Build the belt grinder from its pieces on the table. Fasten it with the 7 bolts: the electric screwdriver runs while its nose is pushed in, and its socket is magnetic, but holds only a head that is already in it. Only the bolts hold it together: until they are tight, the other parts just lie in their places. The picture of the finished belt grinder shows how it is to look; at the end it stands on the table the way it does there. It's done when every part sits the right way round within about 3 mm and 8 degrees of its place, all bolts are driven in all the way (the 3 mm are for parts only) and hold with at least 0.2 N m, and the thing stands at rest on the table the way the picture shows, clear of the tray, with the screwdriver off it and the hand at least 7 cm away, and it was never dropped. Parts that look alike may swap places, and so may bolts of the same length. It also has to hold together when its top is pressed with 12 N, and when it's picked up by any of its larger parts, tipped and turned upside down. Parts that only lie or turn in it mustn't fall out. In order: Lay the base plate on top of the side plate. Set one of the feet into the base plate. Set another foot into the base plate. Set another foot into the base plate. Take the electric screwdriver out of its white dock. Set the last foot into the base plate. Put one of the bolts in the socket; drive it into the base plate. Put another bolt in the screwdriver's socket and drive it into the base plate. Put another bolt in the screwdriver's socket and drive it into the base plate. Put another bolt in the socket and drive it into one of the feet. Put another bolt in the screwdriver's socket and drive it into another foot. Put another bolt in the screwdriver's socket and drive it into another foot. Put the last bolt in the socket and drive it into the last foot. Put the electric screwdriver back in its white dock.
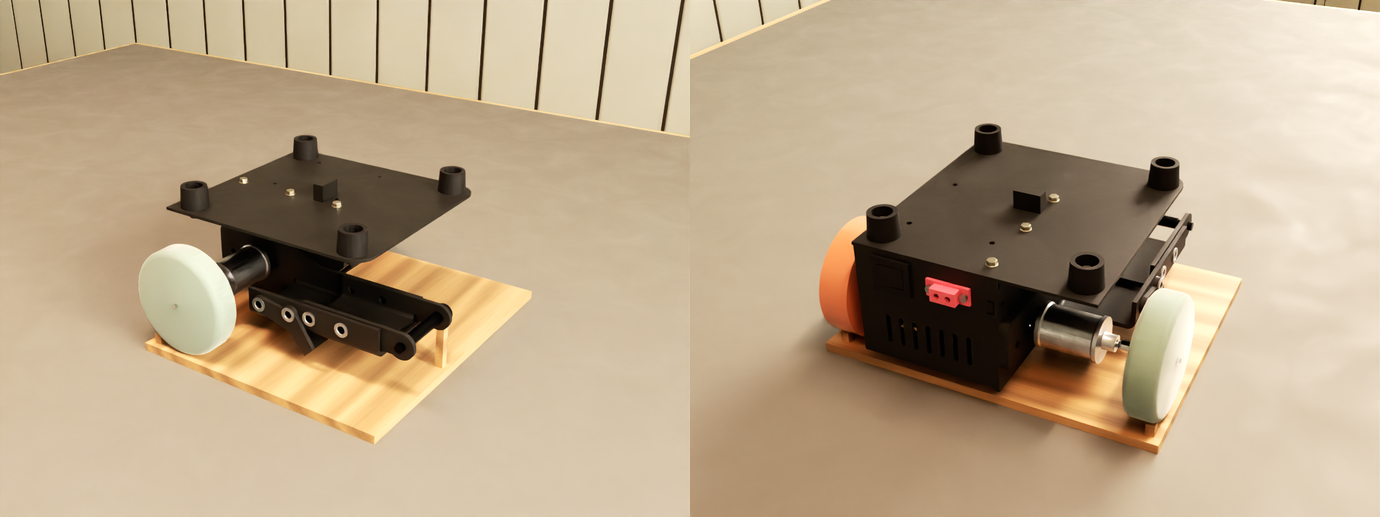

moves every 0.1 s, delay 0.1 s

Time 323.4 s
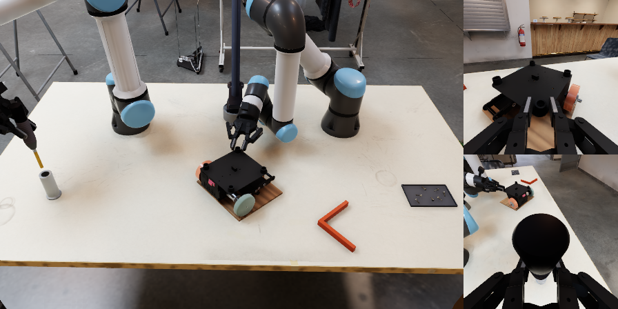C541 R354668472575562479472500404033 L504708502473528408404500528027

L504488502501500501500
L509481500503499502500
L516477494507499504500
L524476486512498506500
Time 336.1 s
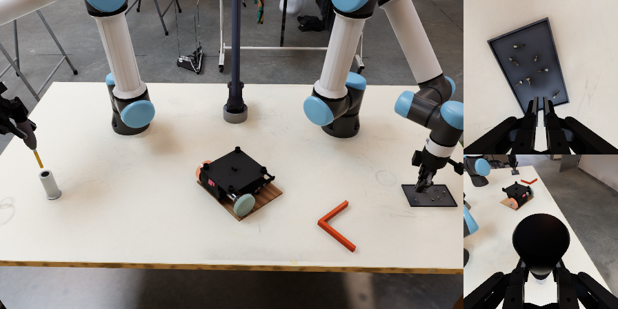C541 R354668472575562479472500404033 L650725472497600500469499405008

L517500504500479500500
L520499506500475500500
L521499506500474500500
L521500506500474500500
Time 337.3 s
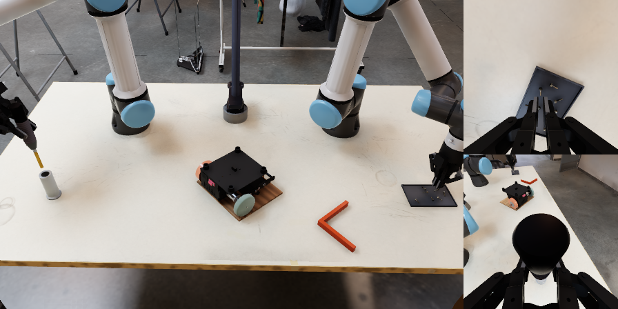C541 R354668472575562479473500404033 L667725476497600498539499408008

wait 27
L500501500
L500502500
L499504500
L499505500
L499505499
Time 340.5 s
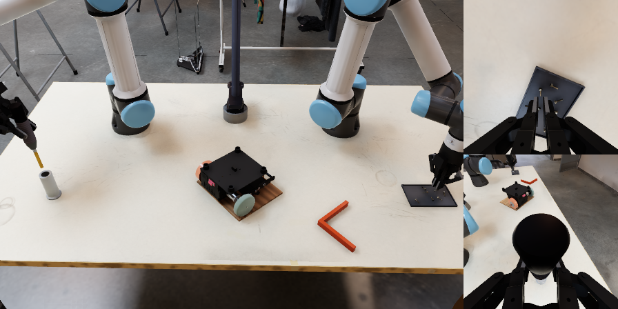C541 R354668472575562479472500404033 L666726476497600498539499408008

L500505499
L500505500
L500506501
L501505500
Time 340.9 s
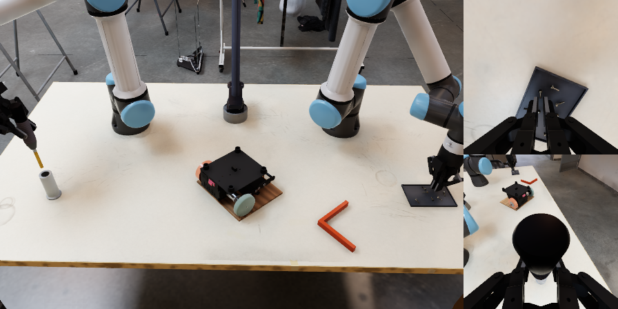C541 R354668472575562479472500404033 L666728476497600498539499408008

L501504500
L500503500
hold
L500502500
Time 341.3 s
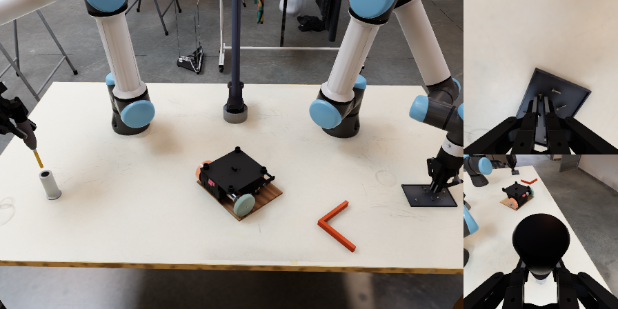C541 R354668472575562479472500404033 L666730476497600498539499408008

L500502500
L500500500
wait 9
L500500500500500500492
hold
hold
hold
hold
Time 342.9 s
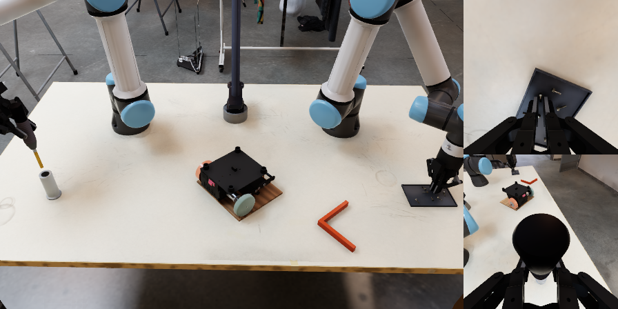C541 R354668472575562479472500404033 L666730476497600498539499408008

hold
hold
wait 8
L500500500500500500509
hold
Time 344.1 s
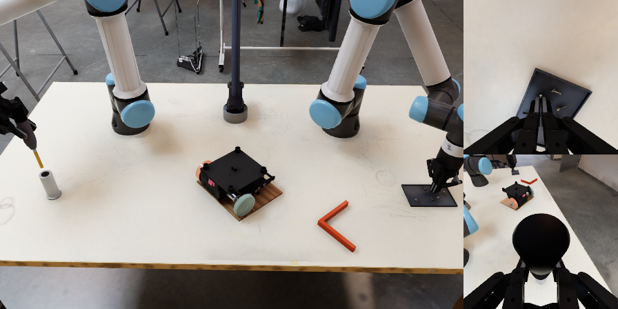C541 R354668472575562479472500404033 L666730476497600498539499408002

hold
hold
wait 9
L500500500500500500495
hold
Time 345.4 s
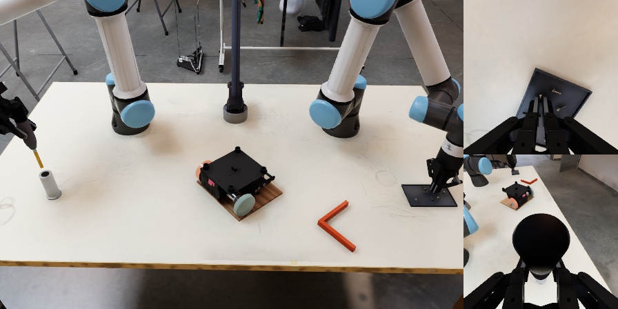C541 R354668472575562479472500404033 L666730476497600498539499408005

hold
hold
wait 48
R505499500 L500497500
R513498500 L500492500
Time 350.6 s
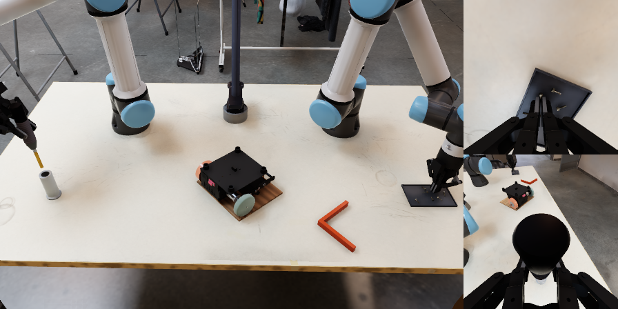C541 R354668472575562479472500404033 L666730476497600498539499408002

R524497500 L497487500500498502500
R533497500 L493483500501495504500
R540496500 L486484499503489507500
R544496500500499500500 L479487498505482511500
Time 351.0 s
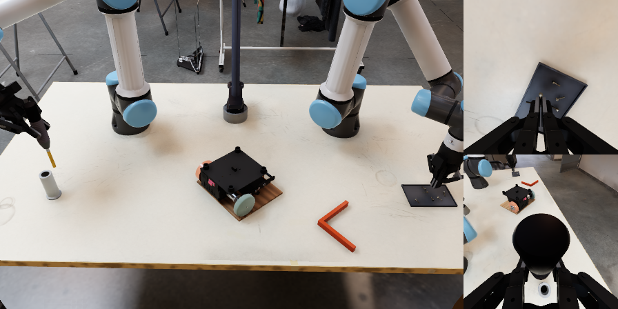C541 R366668472575562479473500404033 L664724476494600498544501410002

R545496501 L473492498507478514500
R545495500 L469494498508476516500
R545495500 L468494498510475516500
R545496501 L468494499512475516500
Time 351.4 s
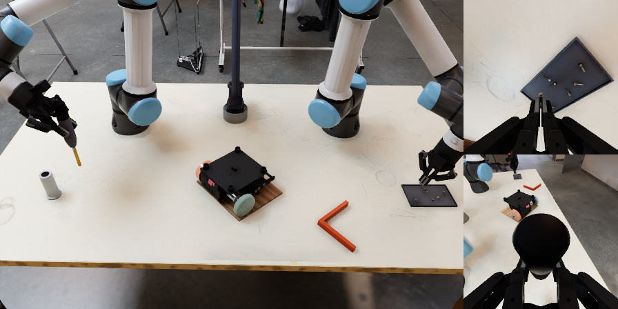C541 R386666472575563480474500404033 L652721475473596503569521431002

R544497501500499500500 L468494499513476515500
R545497501 L467494498514476515500
R545496501 L467493498516477515500
R545495501499500500500 L467494498518477515500
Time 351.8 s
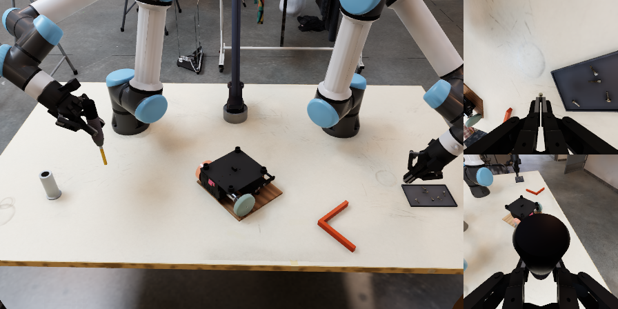C541 R406665473575563481475501403033 L638718475452587508581548466002

R545495501 L468494498519478515500
R543496501 L468494498519480514500
R543496500 L468493498521481514500
R544495500499500500500 L469493498522482514500
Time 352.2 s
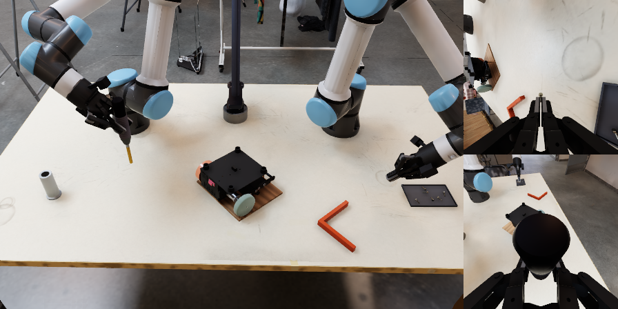C541 R426664473575563481475501403033 L624715474432572512573567508002

R544496500 L469494499523483514500
R544496500 L469494499525484513500
R544497501500500499500 L469494499526486513500
R544497501 L469493498526487513500
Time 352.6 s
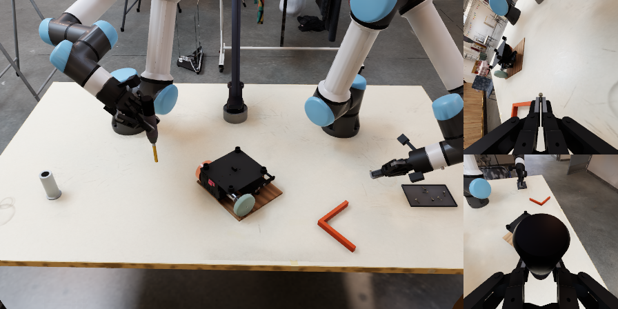C541 R446663473575564482476500403033 L610712474417553516553569550002

R545497500499499499500 L468493498527488512500
R544496500 L469493499527490512500
R544495500 L469493499528492512500
R544496500 L469493498529493512500
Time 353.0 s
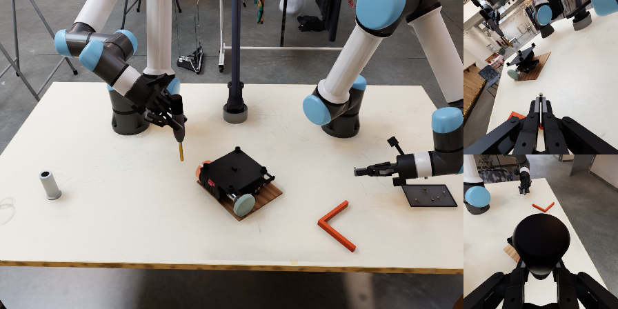C541 R465662474575563483477500403033 L596709473407531518532549581002

R545496500 L469493498529494512500
R546496500499500499500 L469493499529496512500
R546495500 L470494500525497510500
R545495500500499499500 L471494500520498508500
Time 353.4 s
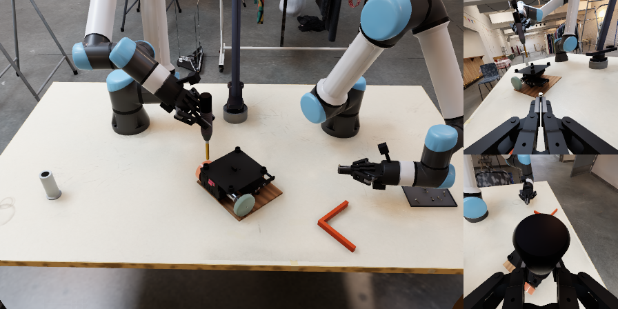C541 R485661474575564483477500403033 L583705472402507520520515597002

R545495500 L472494501513499506500
R545496499 L474495504
R545496499499500499500 L480496504502500501500
R545496499 L487497503
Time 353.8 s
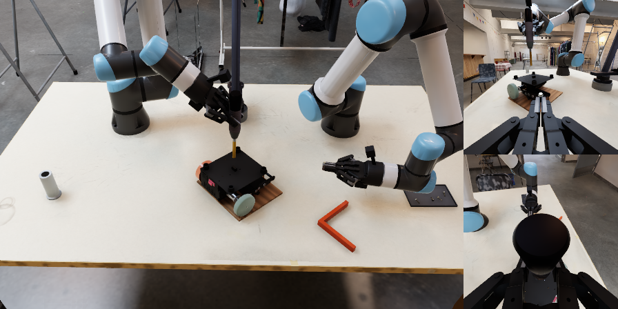C541 R505659474575564484478501402033 L571703473402497519519501598002

R545495499 L493498502
R546495499
R546496499499499499500
R546496499
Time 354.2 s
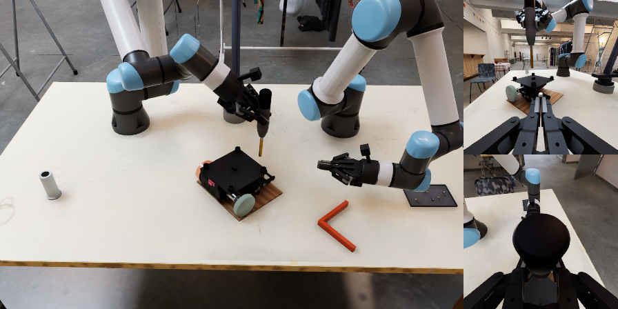C541 R525658474575564484479500402033 L569702474402497519519500598002

R545495499
R545496500
R545496499
R545495499500500499500
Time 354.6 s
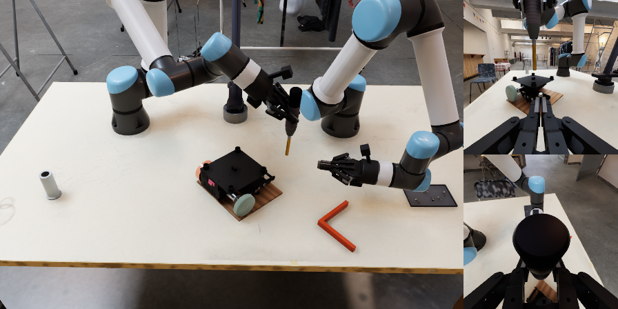C541 R545657474575564484480500402033 L569702474402497519519500598002

R544496499500499499500
R540498499
R532500499
R521500499
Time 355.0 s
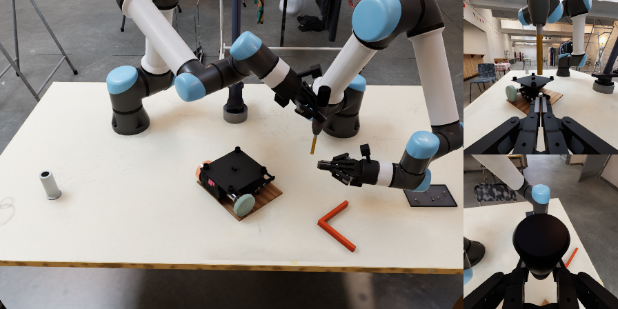C541 R564656474576564486481501402033 L569702474402497519519500598002

R510501498
R504502499
R501503499
R500503499
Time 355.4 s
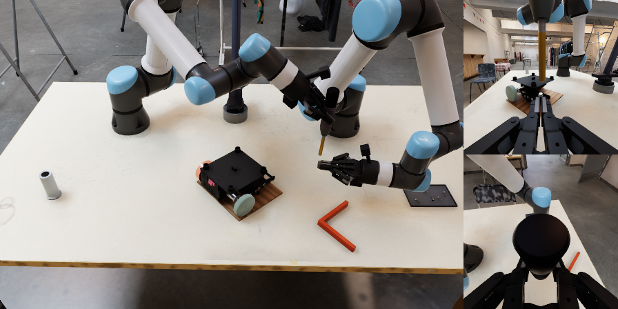C541 R568657474576563485480500402033 L569702474402497519519500598002

R499502499
R499501500 L500500500500500500509
hold
hold
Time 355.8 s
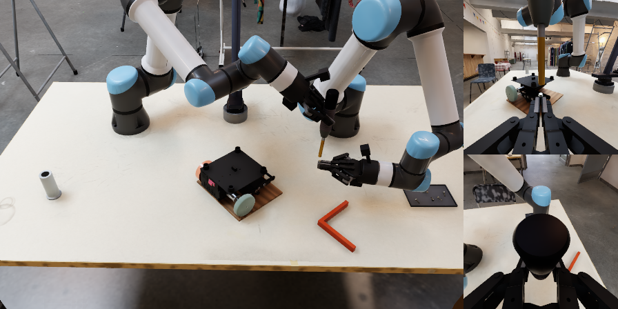C541 R567658474576563485480500402033 L569702474402497519519500598005

hold
hold
hold
hold
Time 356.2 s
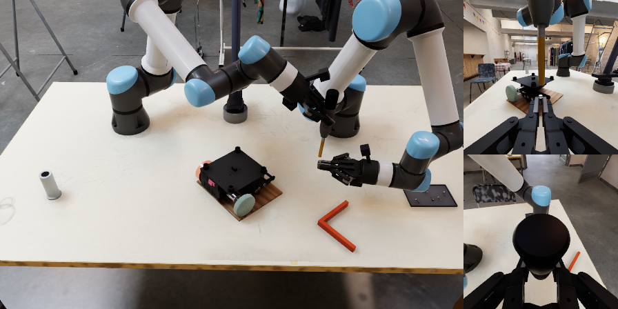C541 R567658474576563485480500402033 L569702474402497519519500598004

hold
hold
hold
hold
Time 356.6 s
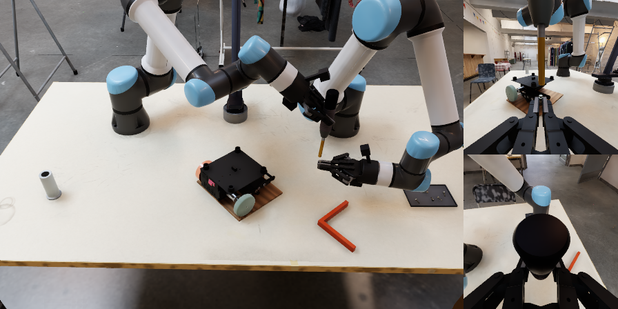C541 R567658474576563485480500402033 L569702474402497519519500598005

hold
hold
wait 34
R500501499
R501503499
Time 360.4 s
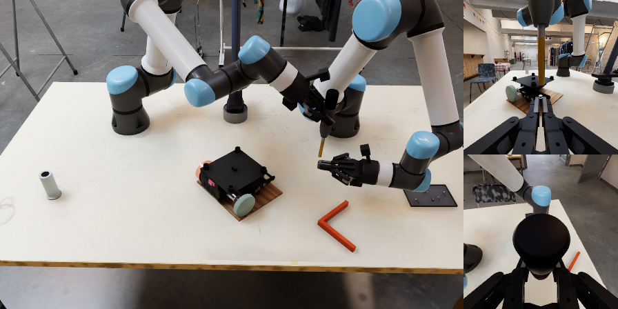C541 R567658474576563485480500402033 L569702474402497519519500598004

R502504499
R502504499
R501505499
R500505500
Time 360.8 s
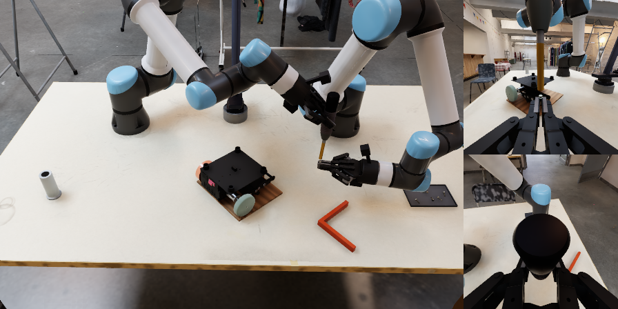C541 R568661474576563485480500402033 L569702474402497519519500598004

R500504500
R500502500
R500501500
R500501500
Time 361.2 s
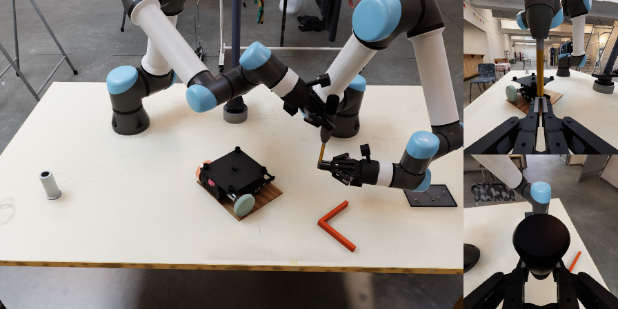C541 R568662473576563485480500402033 L569702474402497519519500598004

hold
R499501500
L500500500500500500495
hold
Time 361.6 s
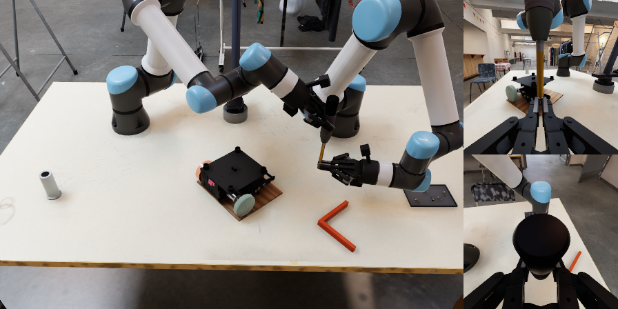C541 R568663473576563485480500402033 L569702474402497519519500598005

R500500500 L500499500
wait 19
R500501500
R500503500
R500505500
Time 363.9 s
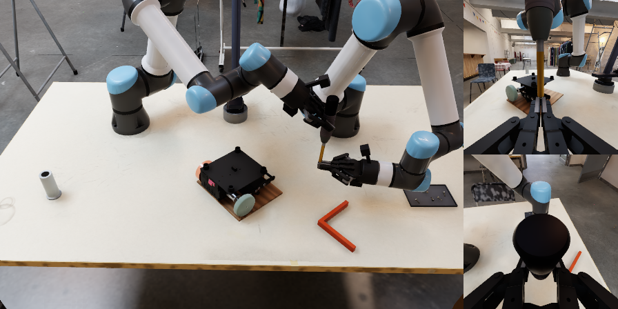C541 R568663474576563485480500402033 L569702474402497519519500598002

R500506500
L500499500500500501500
hold
R500501500
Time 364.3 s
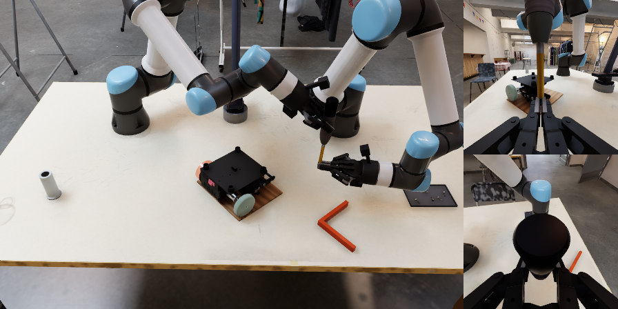C541 R568664474576563485481500402033 L569703474402498519519501598002

R500499500 L500498500
R500498500
R500499500
hold
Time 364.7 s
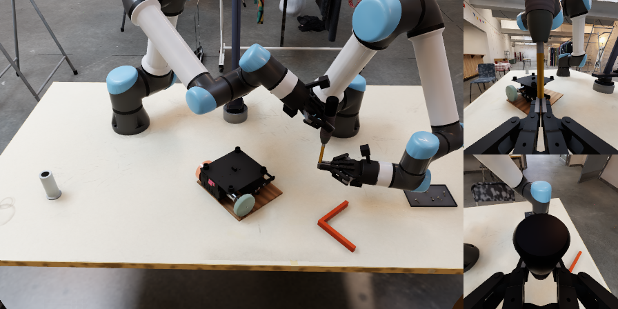C541 R568663474576563485481500402033 L569702474402497519519501598001

hold
hold
hold
R500500500
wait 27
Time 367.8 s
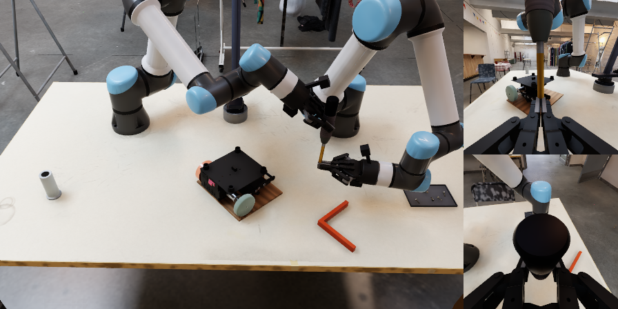C541 R568663473576563485480500402033 L569702474402497519519501598001

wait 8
L500500500500500500514
L500500500500500500503
hold
hold
hold
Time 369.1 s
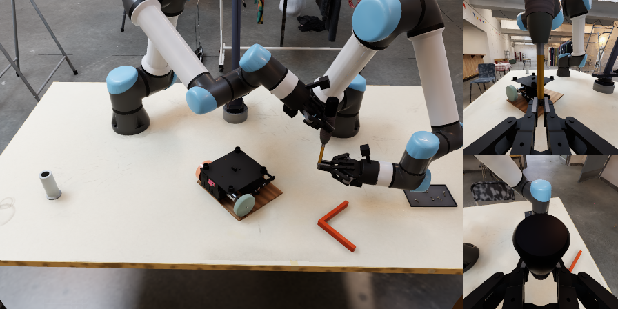C541 R568664473576563485480500402033 L569702474402497519519501598008

hold
hold
R500497500 L503500499
R500494500 L507500499
R495491500 L514500498
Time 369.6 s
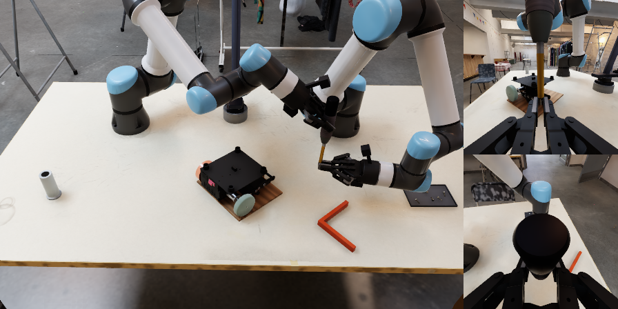C541 R568663473576563485480500402033 L570702473402497519519501598008

R488488500 L521500496
R478487500 L527501495496500497500
R468487499 L531503496491500494500
R462489499 L534505498486501490500
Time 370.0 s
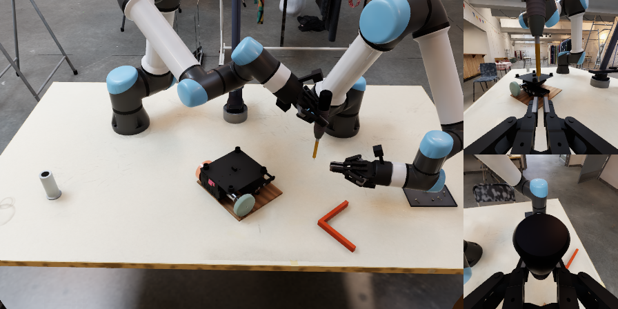C541 R561658474576563485480500402033 L580703472402501519519504598008

R460491499 L538507499481502487500
R459494499 L540508500477503484500
R459497498 L540509500476505483500
R458499498 L540508500477506482500
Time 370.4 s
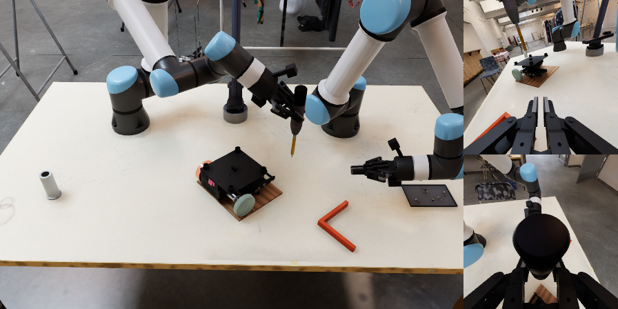C541 R544655473577562484480500402033 L597706472405525517525528593008

R458500498500500501500 L541508499477508482500
R458500499 L542508499477510482500
R459501499 L542509499478511482500
R459504498 L542508499479512481500
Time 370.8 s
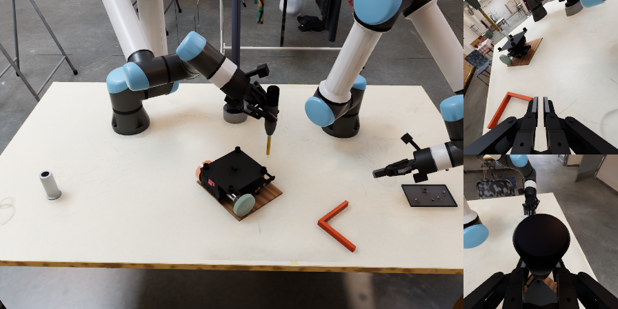C541 R526655473576562484480500402033 L615709471417554515545549575008

R461509498 L541508499480513480500
R462515498 L541508499481514480500
R463519498 L541509500483515480500
R469519498 L542509499484517480500
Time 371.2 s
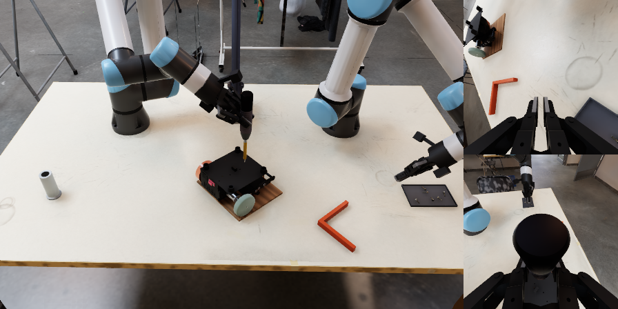C541 R508660472576563484480500402033 L633713471438578509571551549008

R477517499 L542508499485518480500
R485512499 L541507499486518480500
R492508499 L542508499488519479500
R498506500 L542508499489519478500
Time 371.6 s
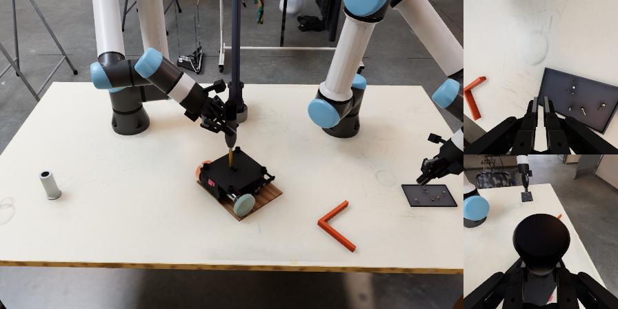C541 R499666472576563484480500402033 L652717471464593504592535518008

R500505500499500500500 L541507499491519478500
R500504500 L537507499493518481500
L529509499495514484500
R500501500 L519511500497509489500
